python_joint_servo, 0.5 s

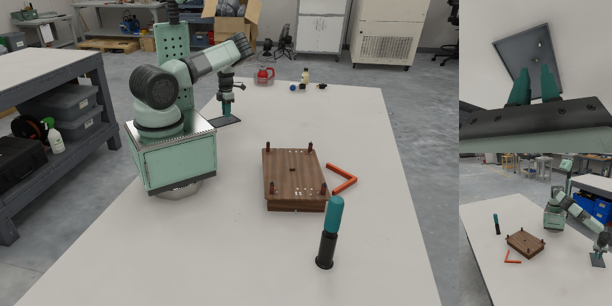R joints -102 80 55 77 -69 59 -97, -381 403 44, -1 0 -100, 100 -6 -1, 21. Camera 920 -245 697, -76 39 -52, 46 89 -2
arm.servo_j([-1.781, 1.393, 0.951, 1.344, -1.206, 1.023, -1.689])
arm.gripper.move(0.021)

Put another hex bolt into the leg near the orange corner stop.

arm.servo_j([-1.785, 1.469, 0.974, 1.263, -1.251, 1.041, -1.790])
